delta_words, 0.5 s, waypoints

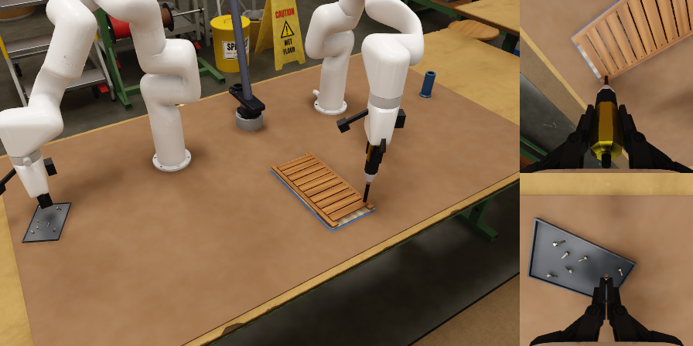R -617 849 920, 0 100 0, -51 0 86, 2. L 297 696 936, 0 100 1, -1 -1 100, 34. Camera 900, 0 64 77, 100 1 0

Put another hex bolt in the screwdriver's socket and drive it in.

R right 50 up 76 near 30 tipaway 5 ccw 18 tipright 5 close 2 L left 40 up 52 away 3 tipaway 0 close 34
